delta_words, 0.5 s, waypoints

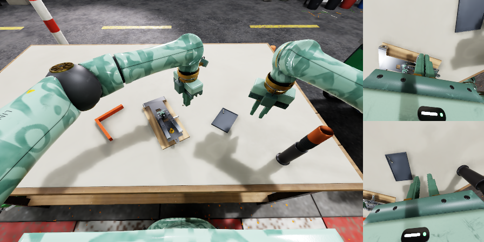R 271 404 323, 0 100 0, 88 0 -48, 20. L 21 422 392, 0 100 0, 56 0 -83, 2. Base. Camera 524, 0 81 58, 100 0 0

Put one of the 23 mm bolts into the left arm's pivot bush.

R left 1 tipaway 0 L left 1 tipaway 0 close 2 B498638500
